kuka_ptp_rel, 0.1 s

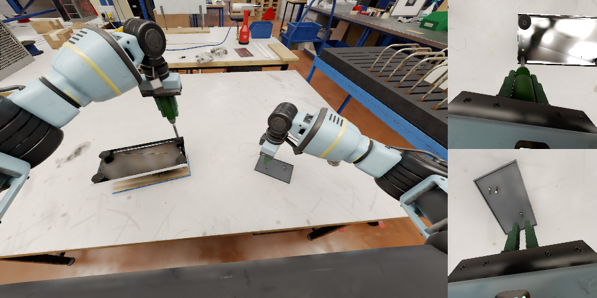R joints 91 37 -70 93 69 -94 0, 537 -206 60, 0 0 -100, -78 62 0, 12. L joints 116 18 -73 61 81 -104 43, 631 144 237, 0 -1 -100, 0 100 -1, 31. Torso joints 400. Base. Camera 194 -6 541, 65 -5 -76, -8 -100 0

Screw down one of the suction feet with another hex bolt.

L: GRIP(1.0)
